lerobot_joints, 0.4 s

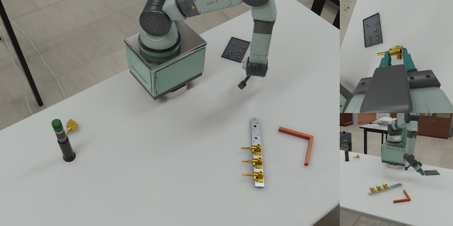R joints -41 56 -4 121 -96 -48 19, 200 313 74, -46 52 -72, 85 50 -18, 35. Camera 962 -648 1276, -50 35 -79, 57 82 0
{"j1.pos": -40.7, "j2.pos": 55.6, "j3.pos": -4.3, "j4.pos": 121.2, "j5.pos": -95.9, "j6.pos": -47.6, "j7.pos": 19.5, "grip.pos": 37}

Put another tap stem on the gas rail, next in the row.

{"j1.pos": -50.1, "j2.pos": 40.3, "j3.pos": -12.4, "j4.pos": 129.8, "j5.pos": -94.8, "j6.pos": -27.8, "j7.pos": 16.7, "grip.pos": 0}
